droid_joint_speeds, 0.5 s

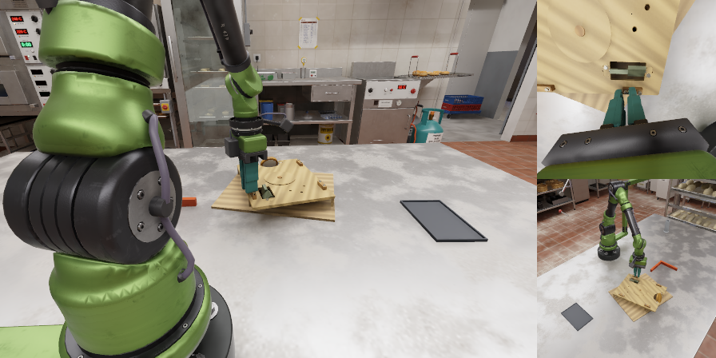R joints 15 20 0 121 -12 46 -142, 337 -92 59, -1 0 -100, -91 -42 1, 11. Camera -174 -122 314, 90 -2 -43, -3 -100 -1

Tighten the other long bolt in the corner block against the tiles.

[0.00, 0.00, 0.00, 0.00, 0.00, 0.00, 0.00, 0.94]
